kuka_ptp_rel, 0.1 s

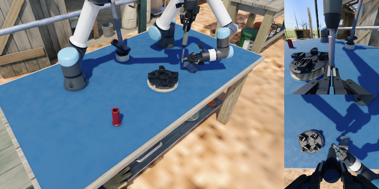R joints 49 28 57 85 92 49, 416 184 329, 2 -2 -100, 0 100 -2, 35. L joints -11 30 107 61 51 9, 431 199 102, -63 -75 -19, -77 64 0, 3. Camera 1108 -781 788, -57 50 -65, 66 75 0

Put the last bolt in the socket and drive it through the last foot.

R: PTP_REL {A1 -0.01, A2 -0.09, A3 0.27, A4 0.17, A5 0.00, A6 -0.01}
R: GRIP(25.4)
L: GRIP(0.0)
